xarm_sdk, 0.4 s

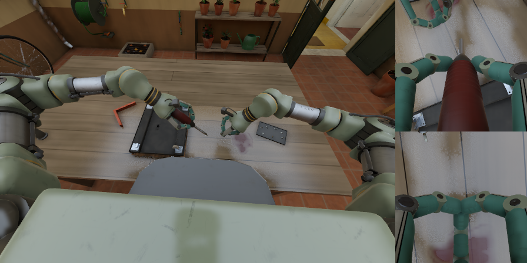R 433 -92 837, 2 49 -87, 81 -51 -27, 0, tips 0 -7 132, 6 3 132, -6 3 131. L 409 65 938, -5 -69 -72, -100 1 6, 25, tips 0 22 145, 17 -9 145, -18 -9 145. Base. Camera 95 6 1369, 53 4 -85, 7 -100 0
right.set_servo_cartesian([433.2, -92.3, 837.0, -162.6, -24.2, 50.6])
right.set_gripper_position(0)
right.move_thumb(0.0, -7.4, 131.8)
right.move_index(6.4, 3.3, 131.7)
right.move_middle(-6.0, 3.3, 131.3)
left.set_servo_cartesian([409.3, 65.5, 937.5, 174.8, -43.9, -86.9])
left.set_gripper_position(151)
left.move_thumb(0.0, 22.4, 144.9)
left.move_index(17.3, -9.4, 144.8)
left.move_middle(-17.5, -9.5, 144.6)
base.move(0.0, 0.0, 0.0)

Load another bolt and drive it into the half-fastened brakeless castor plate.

right.set_servo_cartesian([462.6, -187.9, 822.3, -165.1, -11.3, 34.4])
right.set_gripper_position(46)
right.move_thumb(0.0, -12.3, 132.8)
right.move_index(10.4, 6.1, 133.0)
right.move_middle(-10.7, 6.2, 132.4)
left.set_servo_cartesian([361.6, 85.2, 948.7, 171.0, -7.0, -88.9])
left.set_gripper_position(63)
left.move_thumb(1.0, -0.5, 132.9)
left.move_index(-6.6, 9.7, 125.8)
left.move_middle(7.4, 3.4, 127.6)
base.move(-0.1, 0.0, 0.0)
